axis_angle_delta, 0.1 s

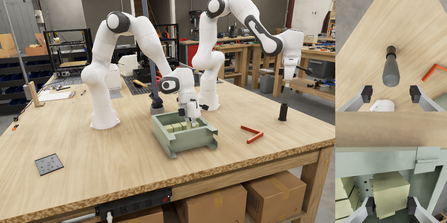R 451 63 98, 27 0 -96, 96 3 27, 51. L 431 666 230, 0 0 -100, 70 -71 0, 62. Camera 1413 -333 582, -89 26 -37, 30 95 -5

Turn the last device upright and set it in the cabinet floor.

right position: 0.0 0.0 -0.3; rotation: 0.59 -0.81 0.03 0.3; gripper: 4.6
left position: 0.0 0.0 0.0
